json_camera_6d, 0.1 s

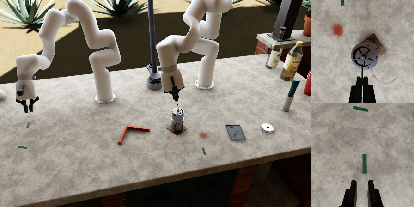R -696 25 1385, 9 100 1, -99 9 -13, 17. L 102 -37 1269, 23 84 50, -97 24 5, 1. Camera 930, 0 -80 -61
{"right": {"position": [-0.696, 0.025, 1.385], "rotation": [0.132, -0.001, -0.991, -0.987, 0.094, -0.131], "gripper": 0.017}, "left": {"position": [0.102, -0.037, 1.269], "rotation": [0.077, 0.496, -0.865, -0.970, 0.238, 0.050], "gripper": 0.001}}

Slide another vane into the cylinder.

{"right": {"position": [-0.696, 0.025, 1.385], "rotation": [0.132, -0.001, -0.991, -0.987, 0.094, -0.132], "gripper": 0.017}, "left": {"position": [0.103, -0.031, 1.269], "rotation": [0.078, 0.495, -0.865, -0.970, 0.238, 0.049], "gripper": 0.000}}
